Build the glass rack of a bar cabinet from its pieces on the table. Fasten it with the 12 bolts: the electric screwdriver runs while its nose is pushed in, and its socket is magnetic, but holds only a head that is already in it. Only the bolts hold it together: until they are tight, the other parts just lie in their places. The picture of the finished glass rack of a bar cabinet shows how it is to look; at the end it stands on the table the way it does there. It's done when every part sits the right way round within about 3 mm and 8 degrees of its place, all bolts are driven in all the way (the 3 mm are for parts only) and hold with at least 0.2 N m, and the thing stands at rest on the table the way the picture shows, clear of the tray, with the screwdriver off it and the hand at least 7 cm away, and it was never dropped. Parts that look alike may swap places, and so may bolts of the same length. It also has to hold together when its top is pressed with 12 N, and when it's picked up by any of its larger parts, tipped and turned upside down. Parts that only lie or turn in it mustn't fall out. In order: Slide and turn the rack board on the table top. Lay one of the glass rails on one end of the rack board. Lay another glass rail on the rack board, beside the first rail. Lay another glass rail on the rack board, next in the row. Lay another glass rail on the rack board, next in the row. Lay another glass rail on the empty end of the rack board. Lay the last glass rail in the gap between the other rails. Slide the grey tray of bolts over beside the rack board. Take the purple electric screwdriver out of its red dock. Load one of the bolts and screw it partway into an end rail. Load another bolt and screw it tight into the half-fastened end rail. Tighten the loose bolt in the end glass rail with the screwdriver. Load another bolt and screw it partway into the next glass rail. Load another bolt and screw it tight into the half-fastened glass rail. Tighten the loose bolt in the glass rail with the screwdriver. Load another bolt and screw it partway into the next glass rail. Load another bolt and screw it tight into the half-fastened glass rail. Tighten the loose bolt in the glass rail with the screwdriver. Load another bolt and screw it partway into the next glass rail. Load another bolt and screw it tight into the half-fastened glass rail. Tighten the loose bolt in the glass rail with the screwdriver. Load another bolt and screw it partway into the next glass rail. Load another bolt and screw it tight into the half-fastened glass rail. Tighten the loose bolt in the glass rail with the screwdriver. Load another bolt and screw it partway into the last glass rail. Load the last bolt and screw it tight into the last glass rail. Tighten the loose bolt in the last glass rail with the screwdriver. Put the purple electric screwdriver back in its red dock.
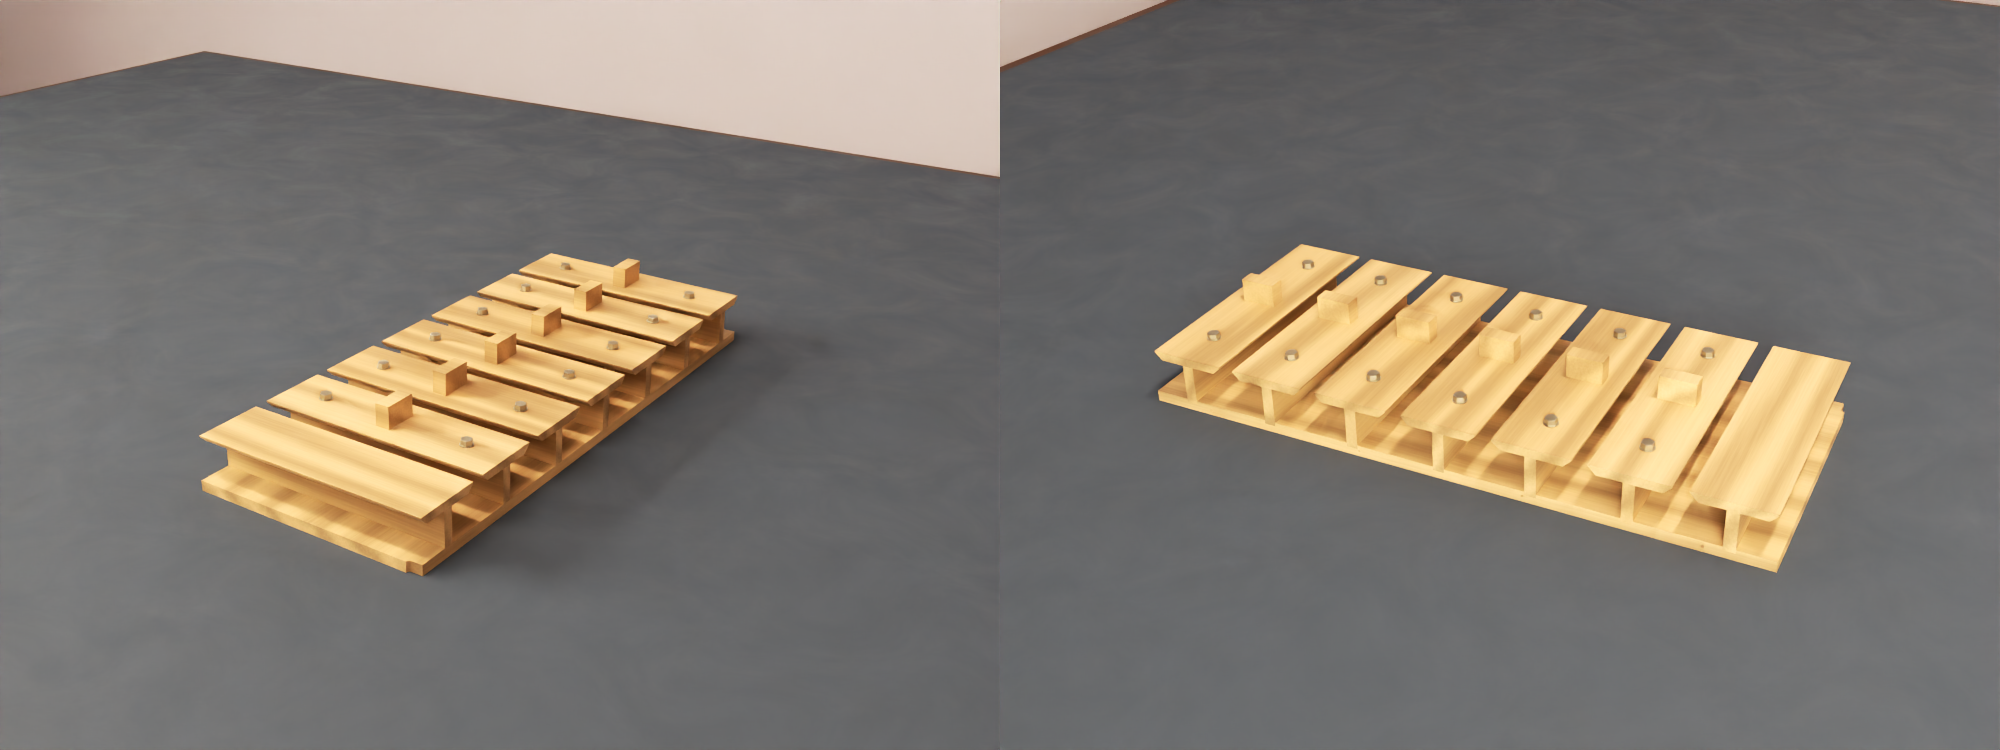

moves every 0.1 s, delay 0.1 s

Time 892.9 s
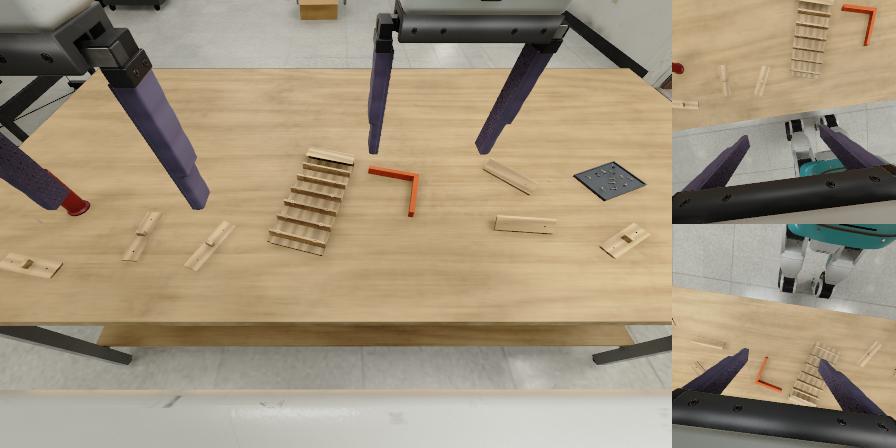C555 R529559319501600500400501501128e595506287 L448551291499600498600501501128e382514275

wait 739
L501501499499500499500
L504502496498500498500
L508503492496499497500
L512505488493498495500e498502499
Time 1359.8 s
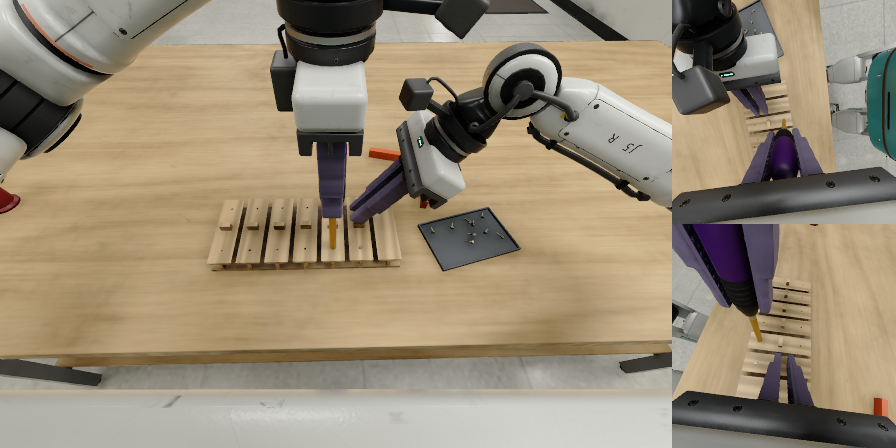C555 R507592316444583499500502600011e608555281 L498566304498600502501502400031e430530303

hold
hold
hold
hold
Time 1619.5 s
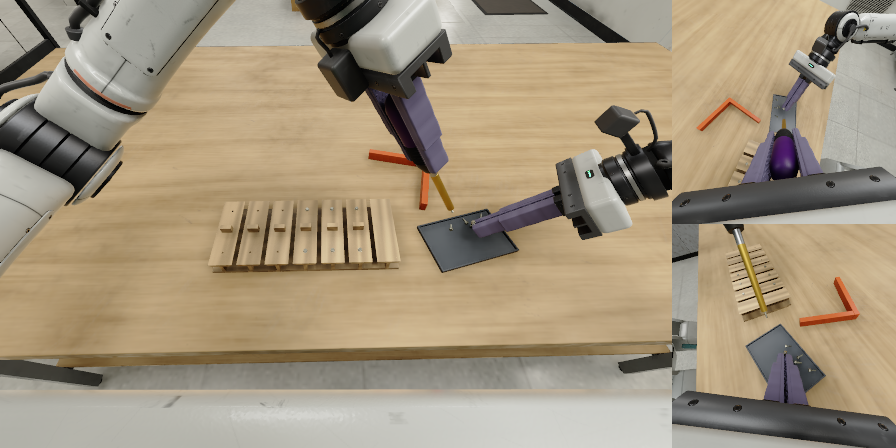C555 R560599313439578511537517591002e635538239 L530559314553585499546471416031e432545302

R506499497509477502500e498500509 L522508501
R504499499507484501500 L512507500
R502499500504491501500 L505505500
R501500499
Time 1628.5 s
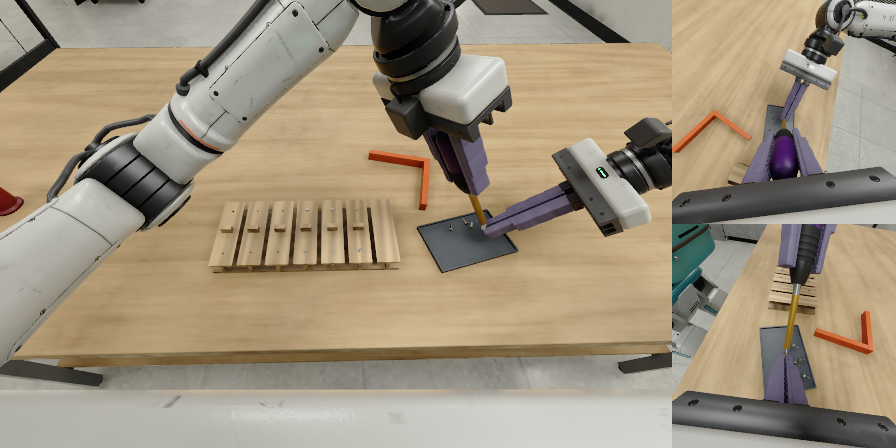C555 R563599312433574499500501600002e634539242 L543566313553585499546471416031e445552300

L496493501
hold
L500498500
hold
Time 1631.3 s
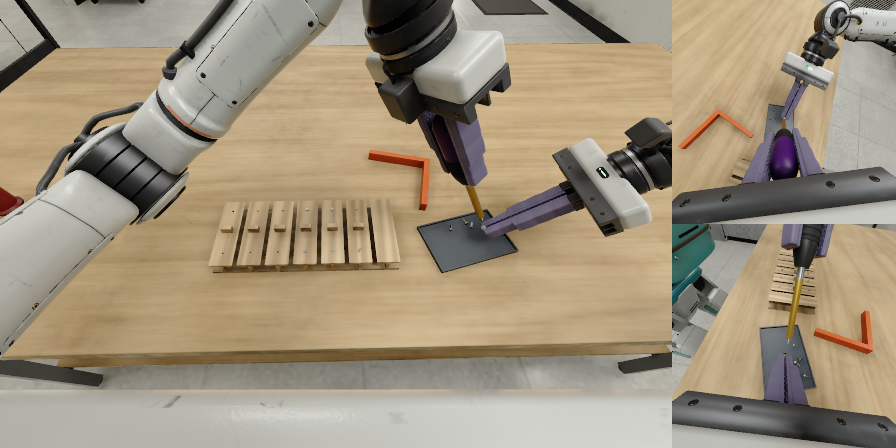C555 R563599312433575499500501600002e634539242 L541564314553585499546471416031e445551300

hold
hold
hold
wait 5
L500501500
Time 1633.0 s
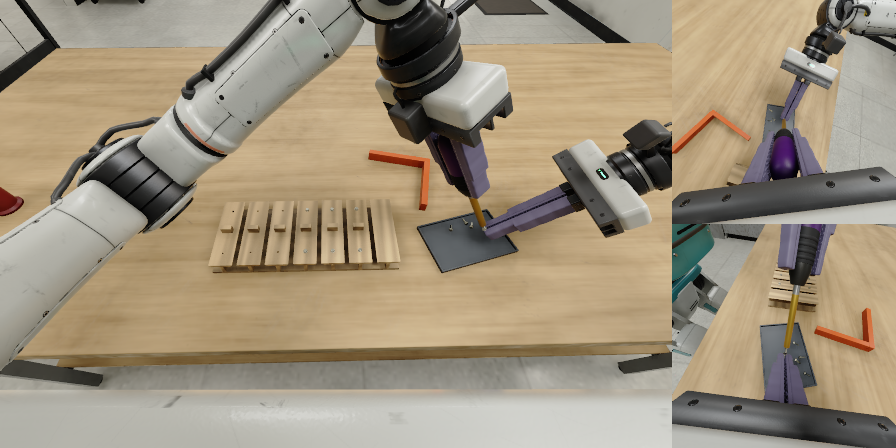C555 R564600312434575499500502600002e634539242 L545570313553585500546471416031e446554299

L503504499508512500500
L502503499512519500500
L502503498513521500500
L502502498513522500500
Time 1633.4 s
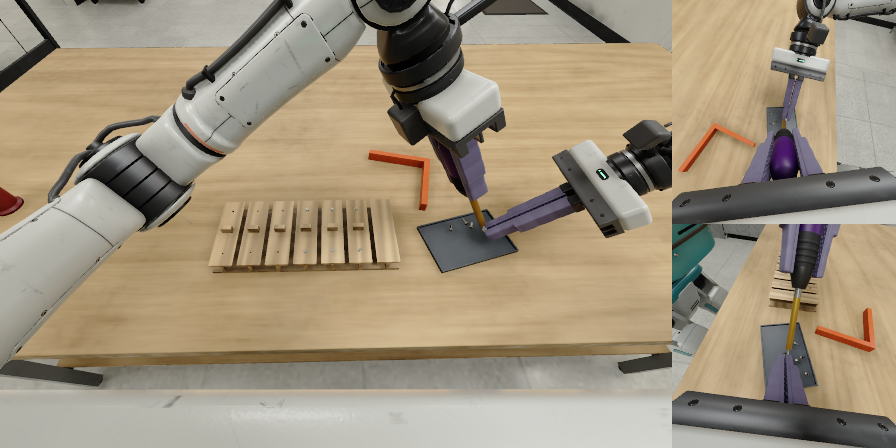C555 R564600312434576499500502600002e634539242 L545570314553585501529484406031e446554300

L502502498513522500500
R497497501 L502502498513522499500
L502501498513522499500
L502501498513522499500
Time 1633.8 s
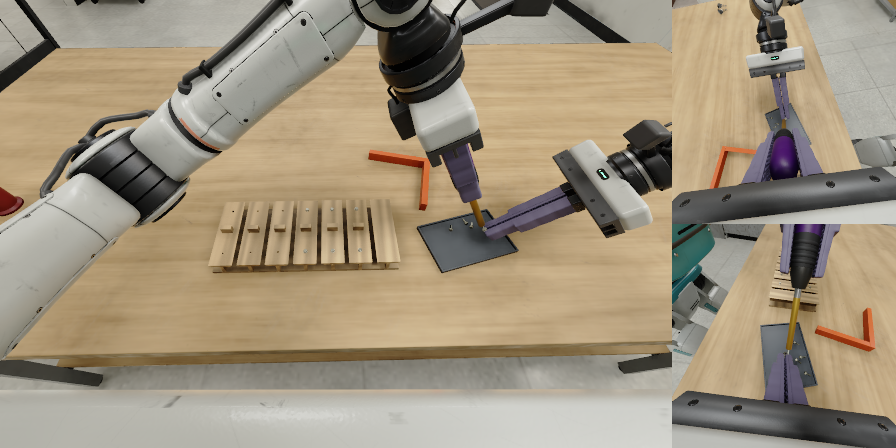C555 R564600312434575499500502600002e634539242 L545570314553585503494507400031e445552300

L502501497513522499500
L502501497513522499500
L502501498513522499500
L502501498510518499500
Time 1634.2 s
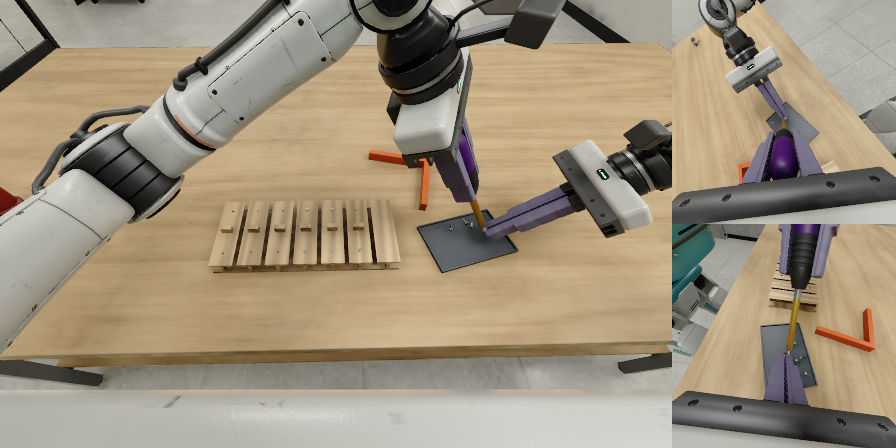C555 R564600312434575499500502600002e634539242 L545570313553584504467525409031e444551301

L502501498505510499500
L503502497498500499500
L503502497491489499500
L502501498487482499500
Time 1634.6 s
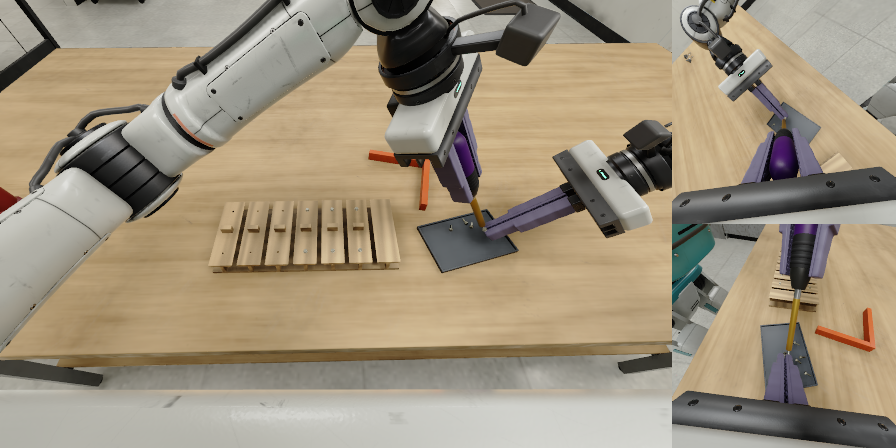C555 R564600312434575499500502600002e634539242 L545571313554584504461529413031e443551301

L502501498485480499500
L502501498485480499500
L502501498485480499500
L502502498485480499500
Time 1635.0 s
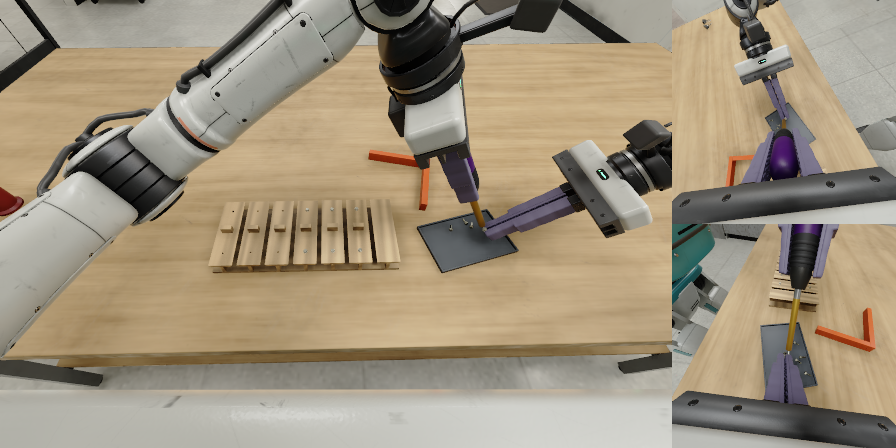C555 R564600312434575499500502600002e634539242 L545570313553585503490510401031e444552300

L502502498485480499500
L502501498485480499500
L502501498485479499500
L502501498485479499500
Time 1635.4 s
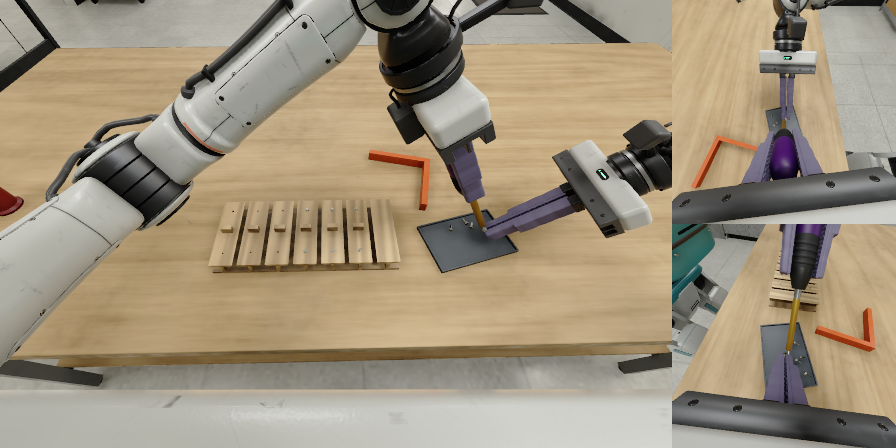C555 R564600312434575499500502600002e634539242 L545570314552585502525487404031e446554300

L502502498485480499500
L502502498487484499500
L502502498493492499500
L502501498
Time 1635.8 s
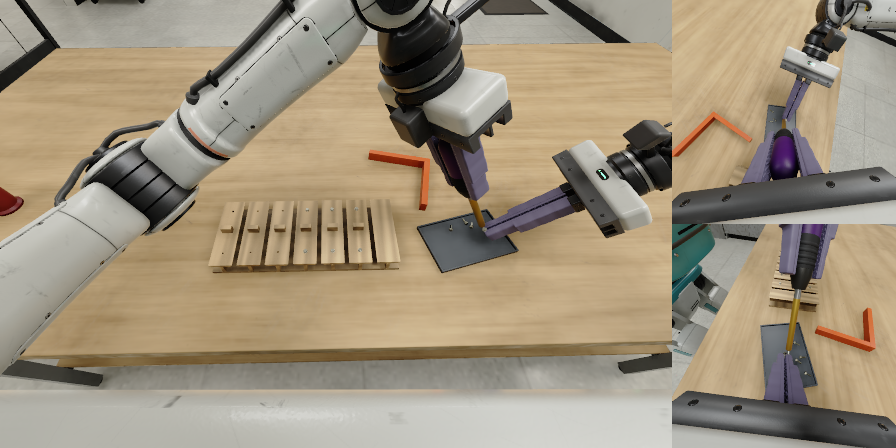C555 R564600312434575499500502600002e634539242 L545571314552585501546473415031e447555299

hold
hold
Le509511496
hold
hold
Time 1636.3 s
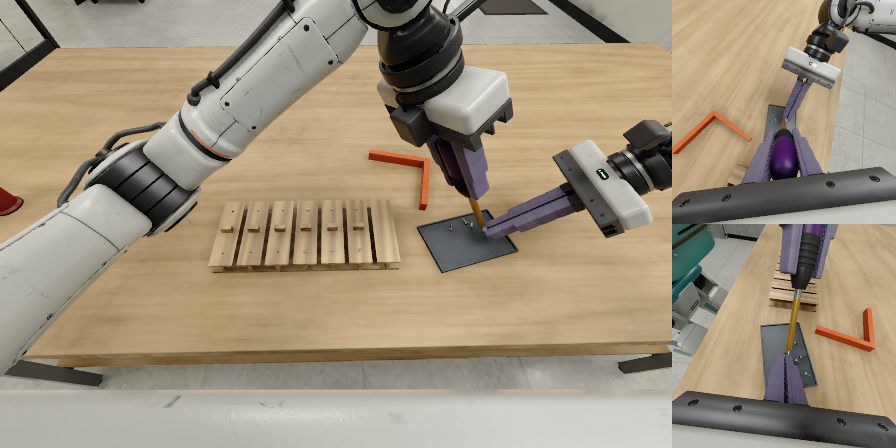C555 R564600312434575499500502600002e634539242 L545570314552585501546473416031e448556299

hold
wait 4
L501501498
L500498498
L497494498
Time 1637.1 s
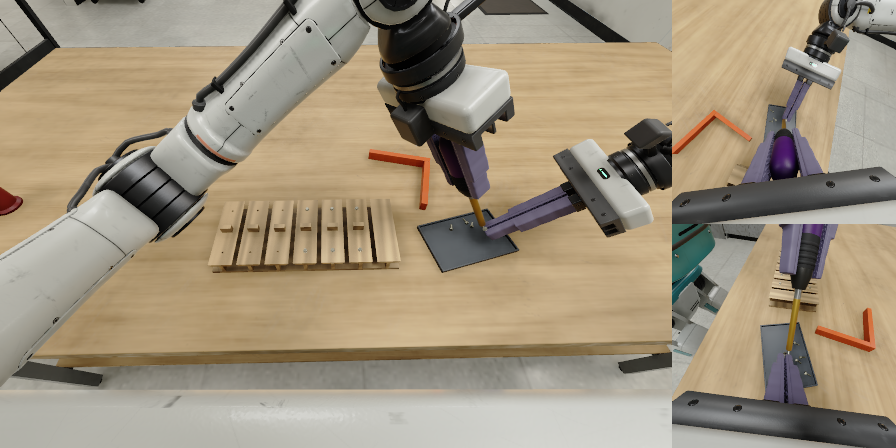C555 R564600312434575499500502600002e634539242 L545570314552585501546473416031e449557298

L494488499
L492484500
L492486501
R500500500 L495491501
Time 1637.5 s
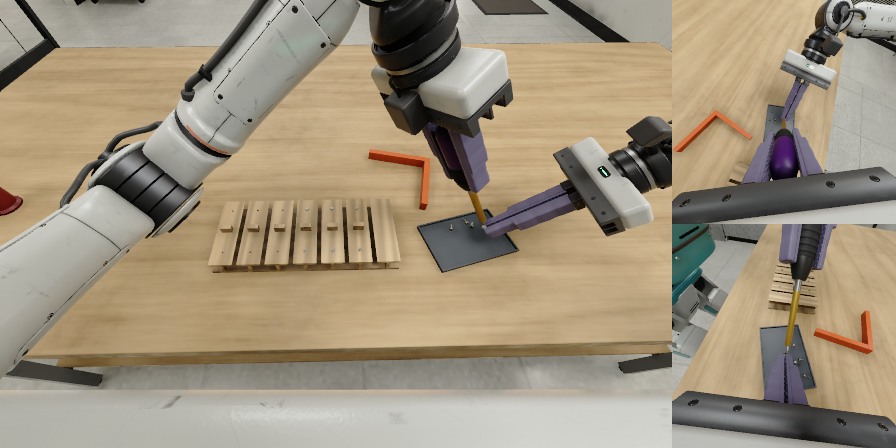C555 R563599312433575499500501600002e634539242 L543566313553585500545471416031e448555299

L498495501
hold
hold
hold
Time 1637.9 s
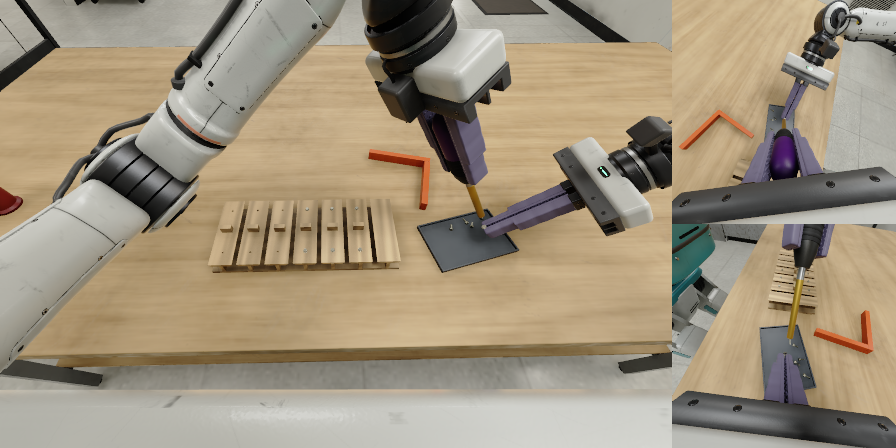C555 R563599312433575499500501600002e634539242 L541564314553585500545472416031e447554299

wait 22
L501501499
L502503499
L504507498
L506511498
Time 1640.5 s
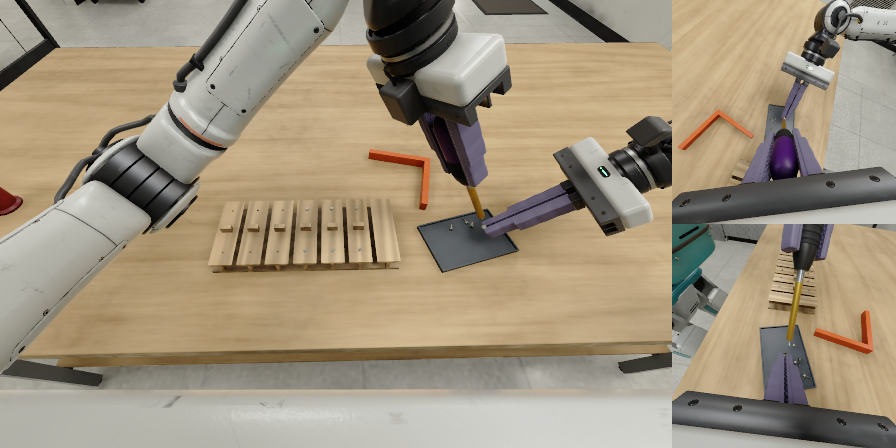C555 R563599312433575499500501600002e634539242 L542565314553585500546472416031e448555299

L507511498
L506509499
L504507500
L504507500
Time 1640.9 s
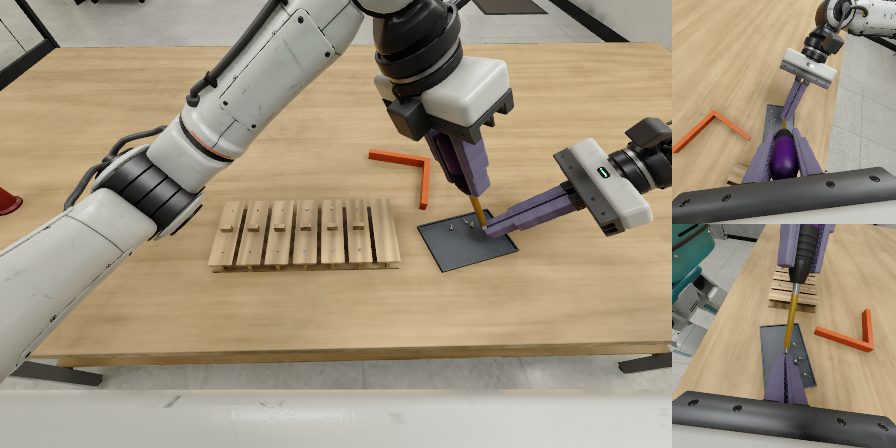C555 R564600312434575499500502600002e634539242 L544569313553585500546472416031e449557298

L503505499504506500500
L502503499510515500500
L502503499513520500500
L501503498513522500500
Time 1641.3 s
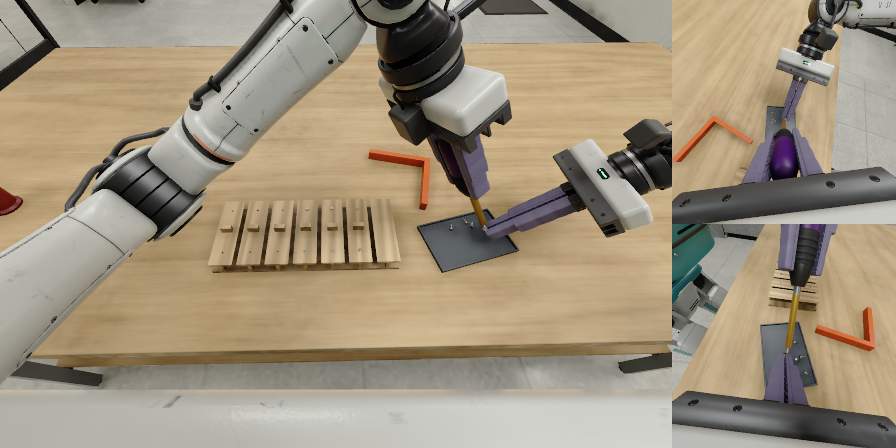C555 R563600312434575499500502600002e634539242 L545570314553585502534481408031e448556299

L501502497512522500500
L501502497512522500500
L501502498513522500500
L501501498513522500500
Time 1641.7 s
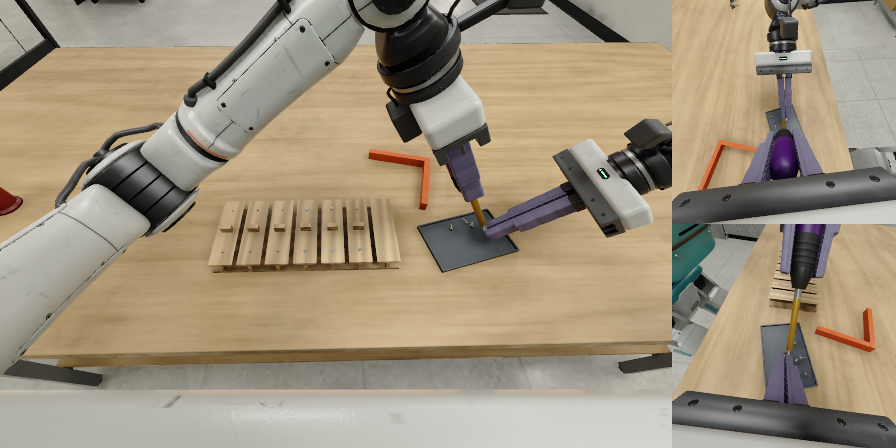C555 R564600311434575499500502600002e634539242 L545570313553584503508499400031e446555299

L501501498513522500500
L502502498513522500500
L502502498513522500500
L501501498513522500500
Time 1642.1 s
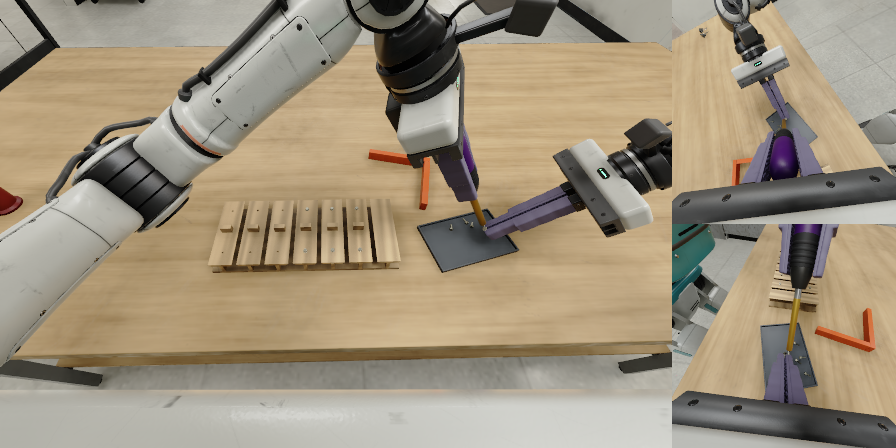C555 R564600312434575499500502600002e634539242 L545570314554584504476519405031e445554300

L501502497509516500500
L502502497
L502502498496496500500
L502502498489487500500
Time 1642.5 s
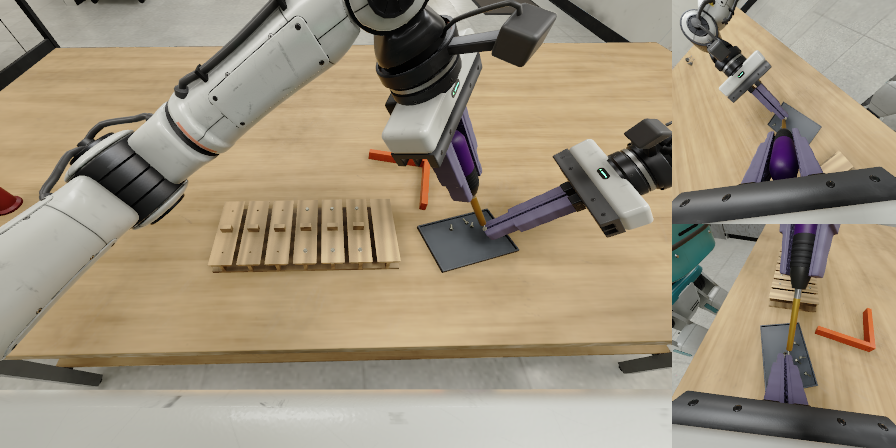C555 R564600312434575499500502600002e634539242 L545570313554584504458531415031e444553300

L502502498486482500500
L502502497485480500500
L502502497485479499500
L502502498485480499500
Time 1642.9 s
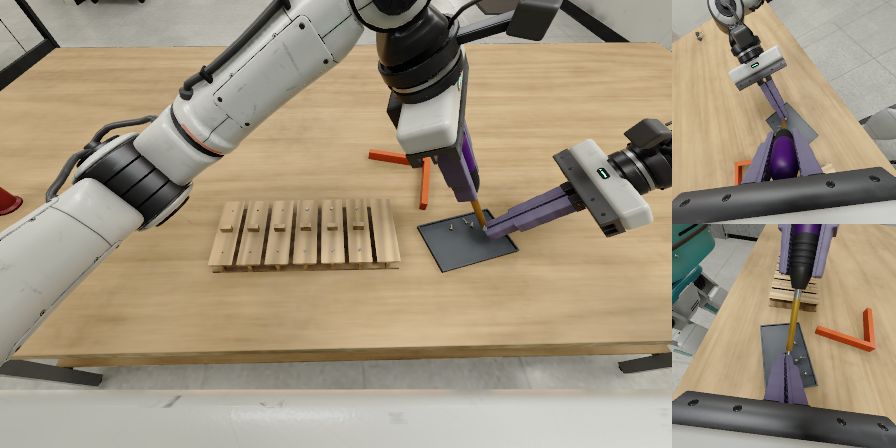C555 R564600312434575499500502600002e634539242 L545570313554584503480516403031e446554300

L501502498484480500500
L502502497484480500500
L502502497485480499500
L502502498485480499500
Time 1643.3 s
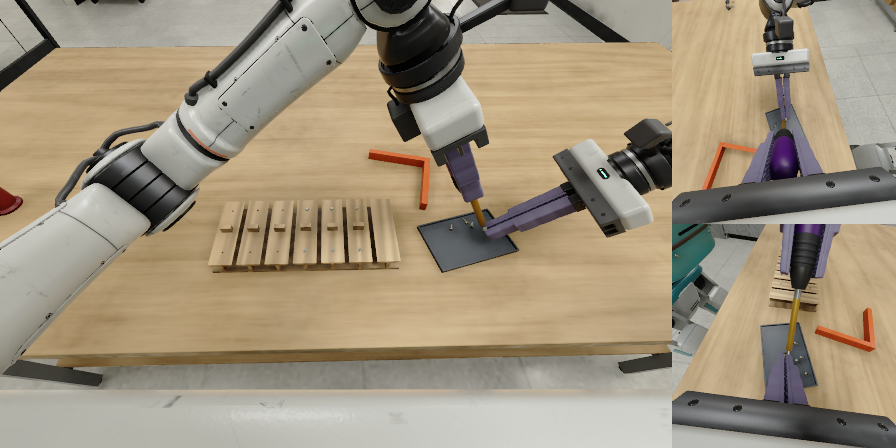C555 R564600312434575499500502600002e634539242 L545570313553585502516493402031e447556299

L502502498485480499500
L502502498485480500500
L502501498489486500500
hold
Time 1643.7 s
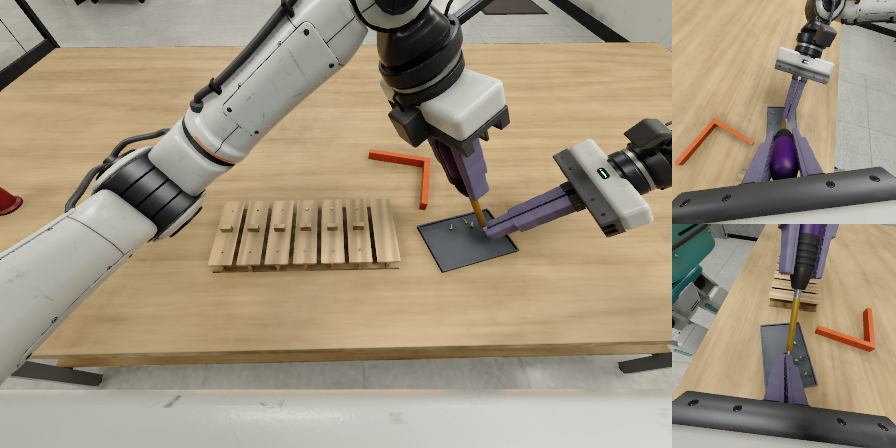C555 R564600312434576499500502600002e634539242 L545570313553585502541476412031e449557298

L501502498497499499500
hold
Le505506497
L502502497499501500500
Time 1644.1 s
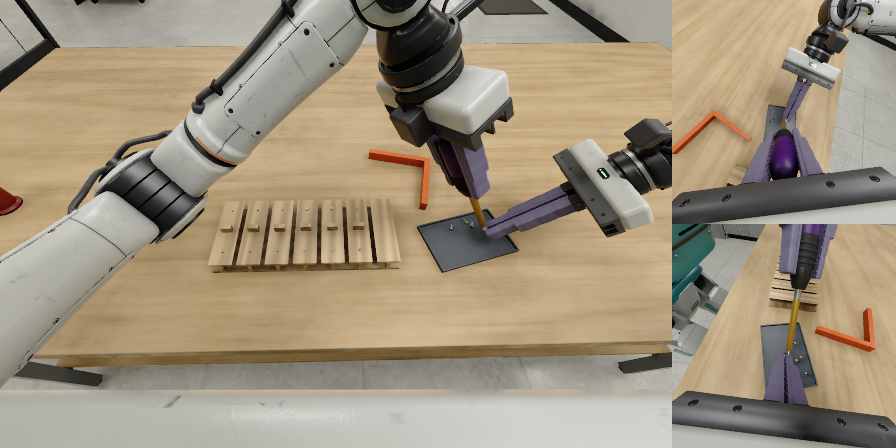C555 R564600312434575499500502600002e634539242 L545570314553585501546472416031e449558298

L502502497
hold
hold
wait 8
L501500498
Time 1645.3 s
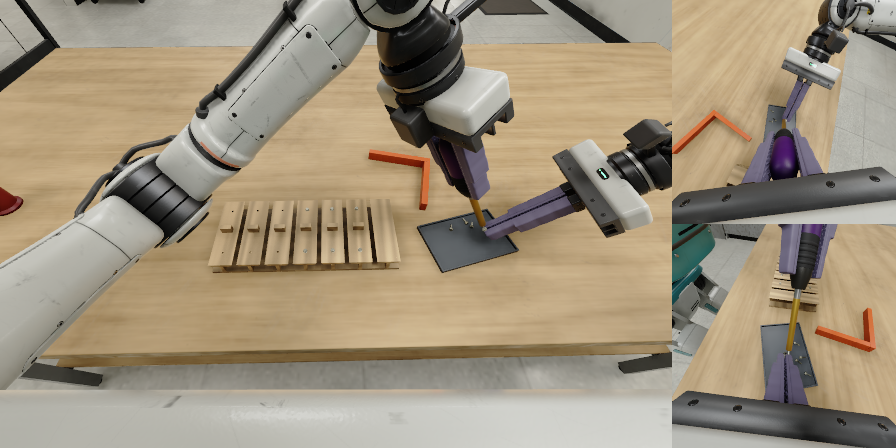C555 R564600312434575499500502600002e634539242 L545570313553585502547473416031e450559298

L499497498
L493493498
L485489498
R500499501500500500500 L474485499
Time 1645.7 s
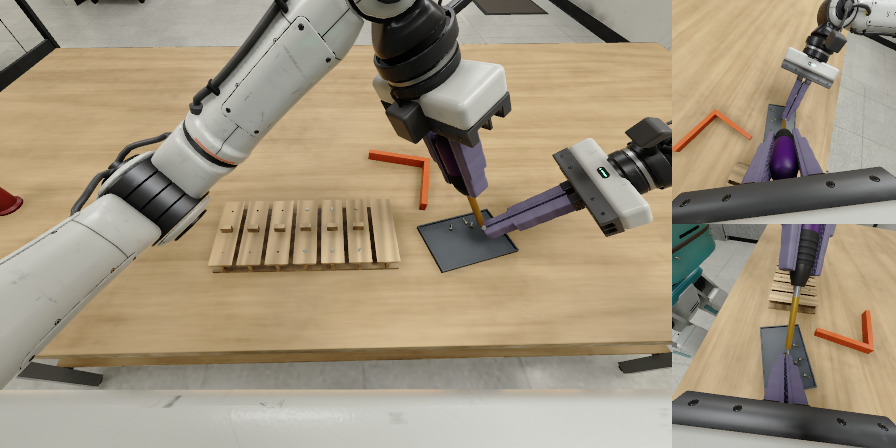C555 R563599312433575499500501600002e634539242 L542567313553585500546472416031e448558298

R500500500 L466484500e470491505
R499501500499503499500 L459485500e460487505
R497501501497507499500 L453485500e454485503
R495500502494514499500 L454486501e457488500
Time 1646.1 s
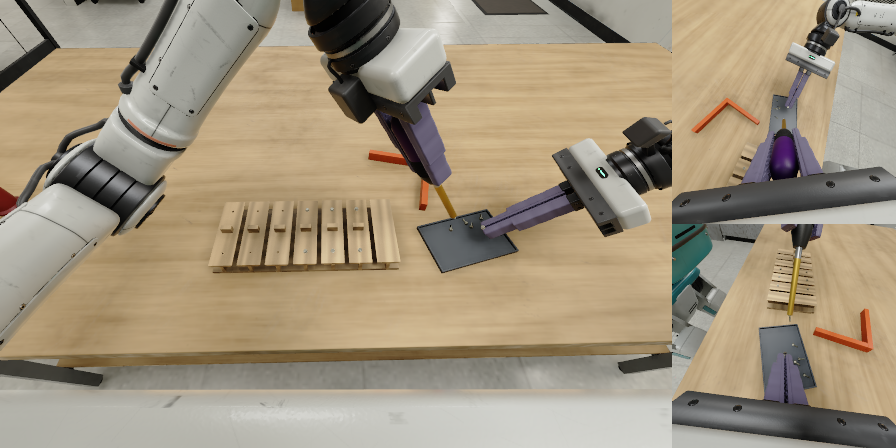C555 R562599312434575501505504600002e634539242 L524561313553585500546471416031e432554300

R494500502491520498500 L459487501e460486498
R492500503489527497500e502493493 L470490500e470487497
R491500504487531496500 L482493500
R491501503486533496500 L491496500
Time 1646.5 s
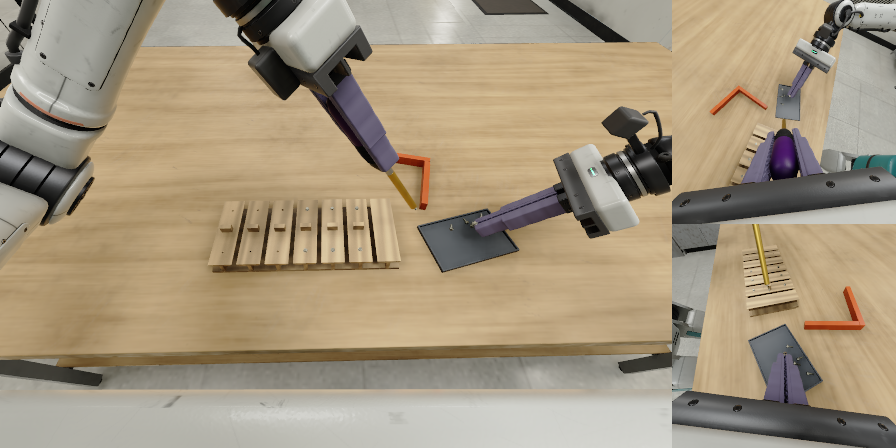C555 R559599313439578511536516592002e635538240 L512557313553585500546471416031e420550299

R491502502485534496500
R492501502485534496500
R492500502486534496500
R492501501486534497500
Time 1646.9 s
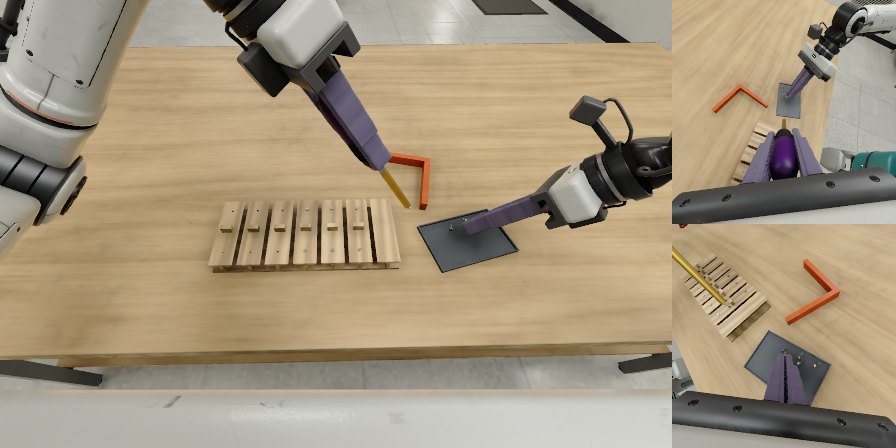C555 R554600314454586521580530552002e634537243 L510557313553585500546472416031e419550299

R492501501486535497500
R492501500485535496500
R491501499485534496500
R492501499485534496500e485498535
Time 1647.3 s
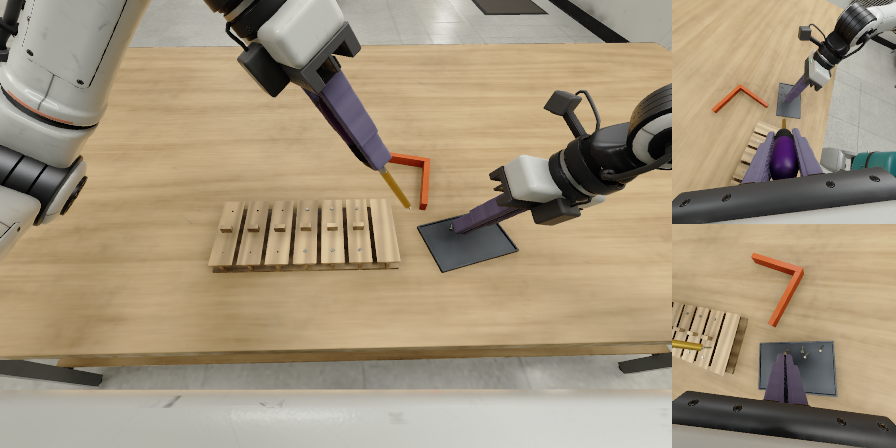C555 R551600314468592521595531505002e631538251 L510557313553585500546472416031e419550299

R492501499485534496500
R492501499486534496500
R492501498486534496500
R492501497486533496500
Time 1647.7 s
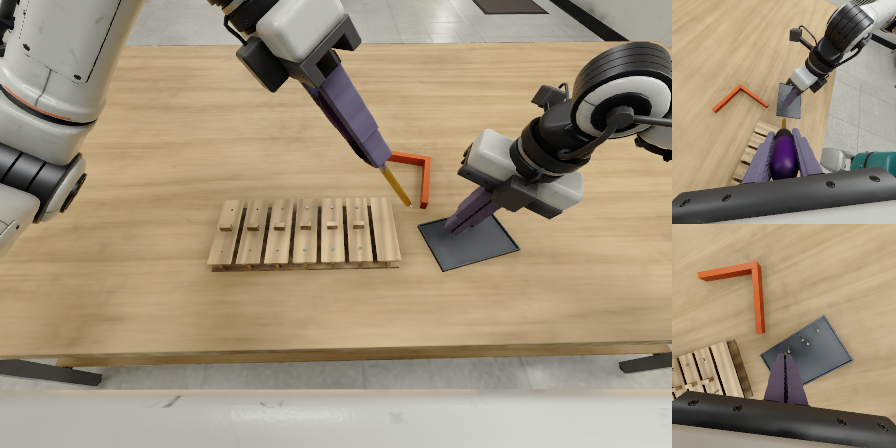C555 R547599314485598511582519446002e622536269 L510556313553585500546472416031e419549299

R491501497486532496500
R492503497489526497500
R494505498492520498500
R496507498495512499500
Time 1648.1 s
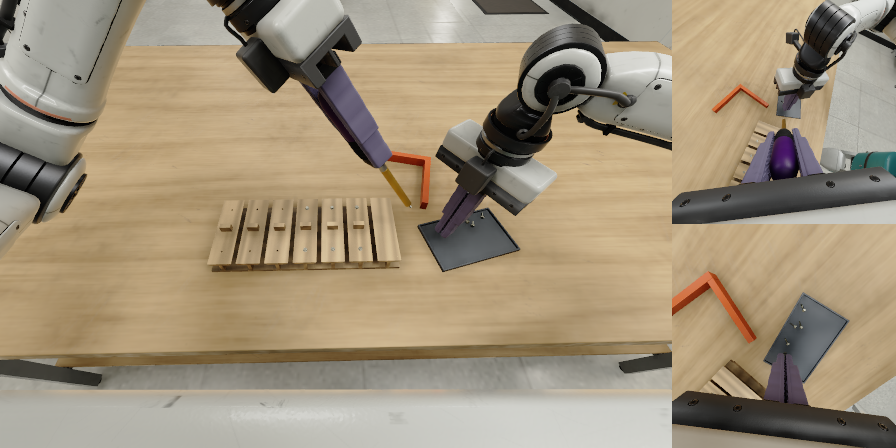C555 R544600314491600500557505418002e616536277 L510556313553585500546472416031e419549299

R498507499498505499500
R499506500499502500500
R499504500
hold
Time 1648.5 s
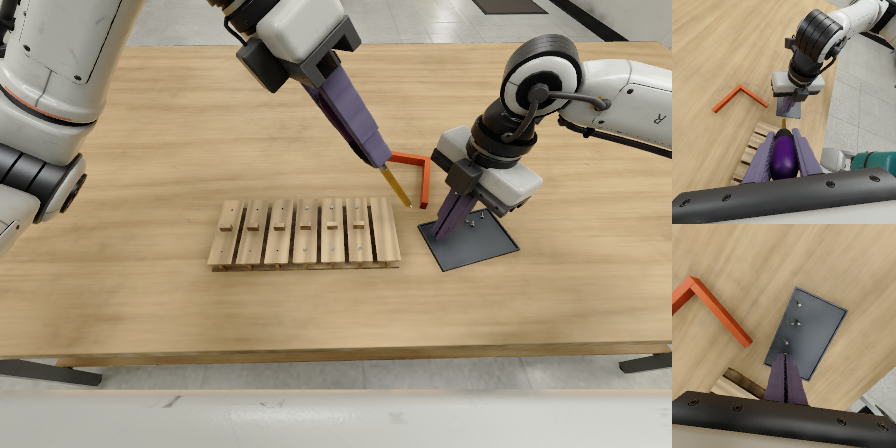C555 R543603314492600496550501413002e614538279 L510556313553585500546472416031e419549299

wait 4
R500500500500500500514
R500500500500500500508
hold
hold
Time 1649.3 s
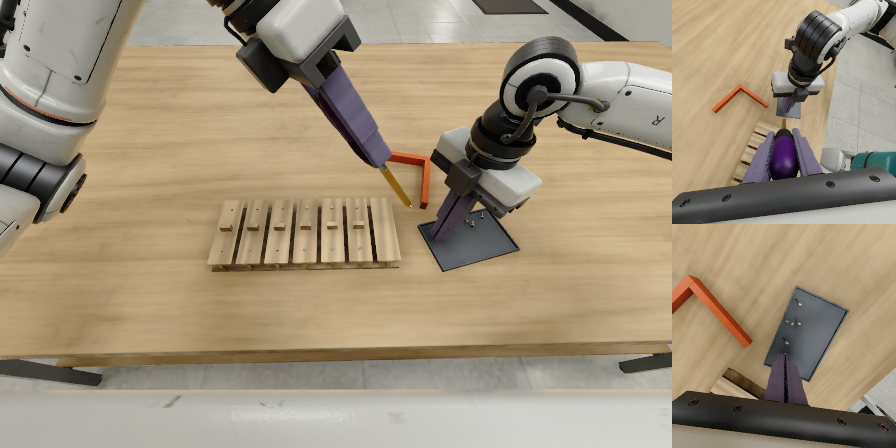C555 R543603314492600496550501413012e614538279 L510556313553585500546472416031e419549299

hold
hold
hold
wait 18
R500499500 L495499500
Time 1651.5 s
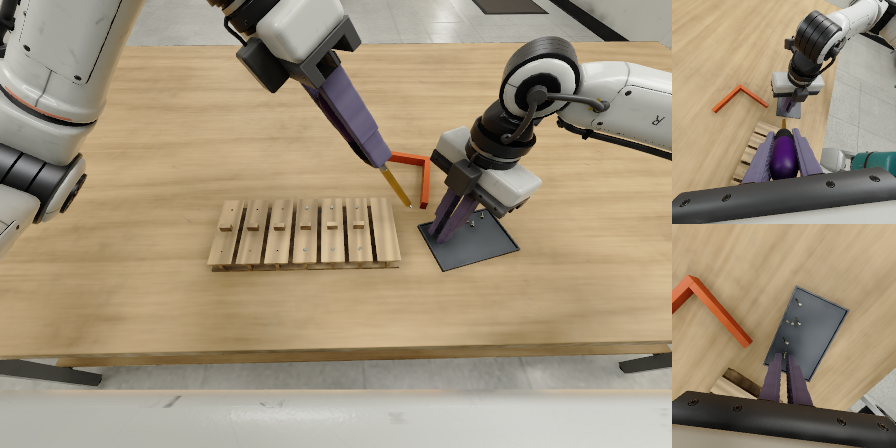C555 R543603314492600496550501413010e614538279 L510556313553585500546472416031e419549299

R500496500 L487499500
R500489500 L480500499
R500481500 L476499499e477499492
R500479500 L480499500
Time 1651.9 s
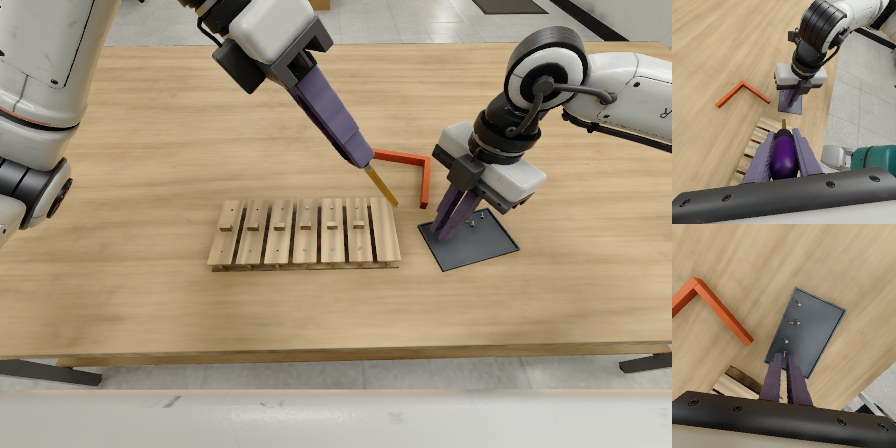C555 R543600314492600496550501413010e614537279 L504556313553585500546472416031e415550297

R500482500 L490499500499501500500
R500489500 Le497498499
hold
R500499500
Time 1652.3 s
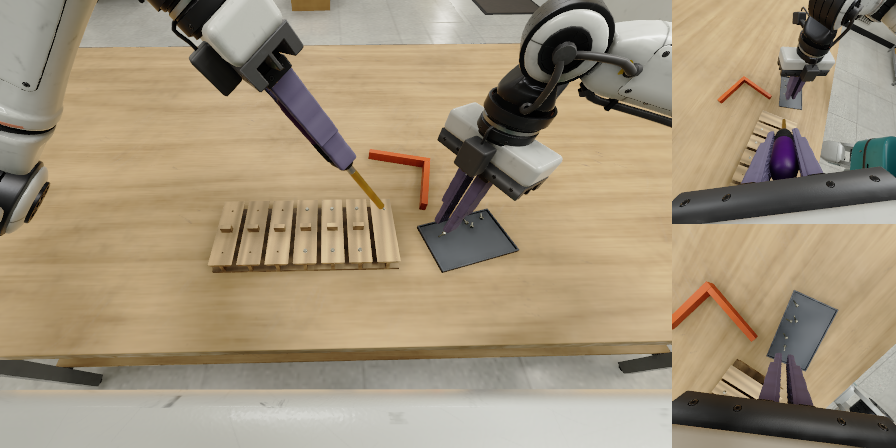C555 R543594314492600496550501413010e614535279 L500557313553585499545471416031e410550296

hold
hold
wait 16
R500501500501499500500
R500505499501498500500
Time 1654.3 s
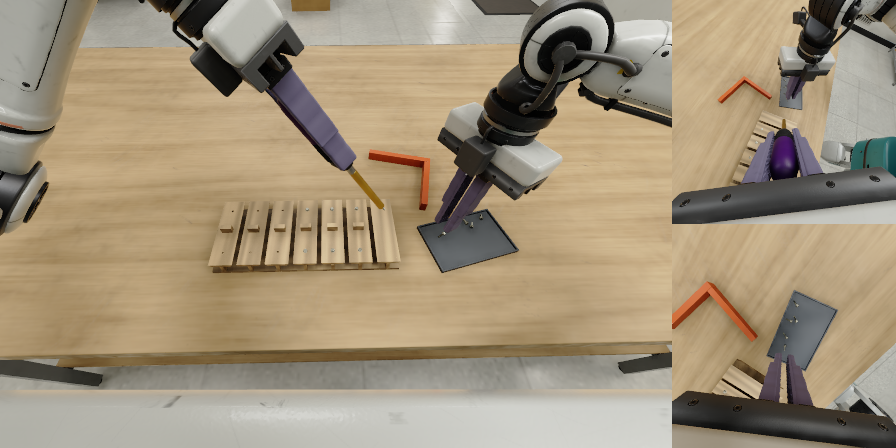C555 R543594314492600497550501414010e614534279 L500557313553585499545471416031e409550296

R499510499500497499500
R499516499500495499500
R499519499500494500500
R499518499
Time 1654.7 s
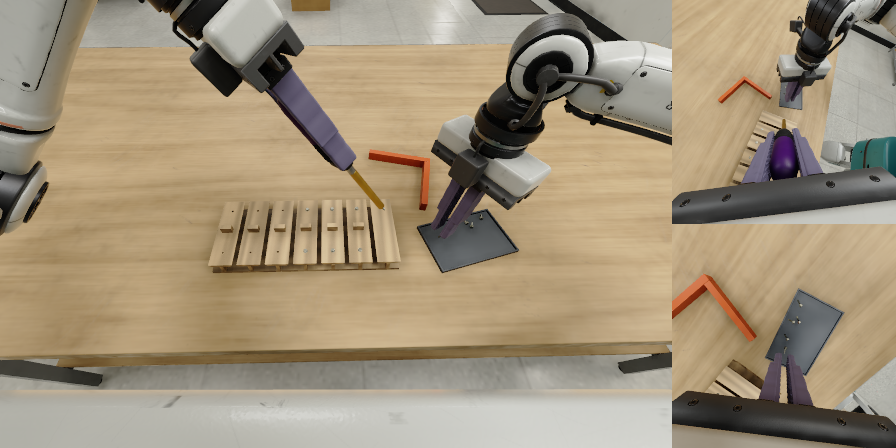C555 R543600313493600496555501417010e613536280 L500557313553585499545471416031e409550296

R499513499500499500500
R500508499500499500500
R500505500
hold
